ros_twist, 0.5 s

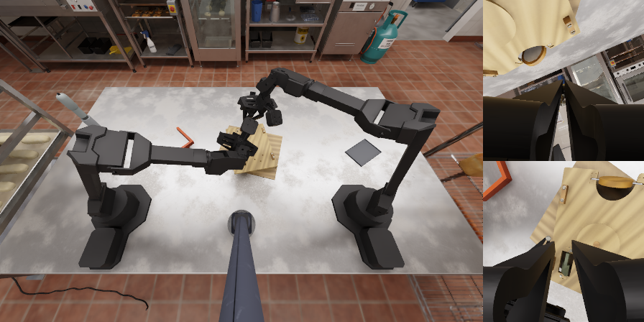R 361 -21 941, 0 42 -91, 41 -83 -38, 15. L 334 22 889, 88 7 -46, 14 90 42, 2. Head 0 60. Camera -93 0 1412, 50 0 -87, 0 -100 0

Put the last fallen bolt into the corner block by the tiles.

right_twist: {linear: {x: -0.004, y: 0.023, z: -0.024}, angular: {x: 0.01, y: 0.02, z: -0.02}}
right_gripper: {position: 0.015}
left_twist: {linear: {x: 0.020, y: -0.029, z: 0.018}, angular: {x: -0.18, y: -0.28, z: -0.02}}
left_gripper: {position: 0.000}
head: {pan: 0.00, tilt: 0.00}
